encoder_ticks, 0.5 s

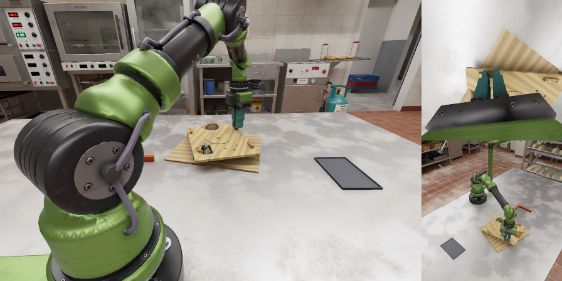R joints 36 56 23 59 -44 81 -154, 511 -242 58, 0 -1 -100, -90 -43 0, 12. Camera -174 -122 314, 90 -2 -43, -3 -100 -1
2462,2690,2311,2717,1546,2966,301,12

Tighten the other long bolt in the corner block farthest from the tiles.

2452,2694,2294,2702,1559,2973,385,12
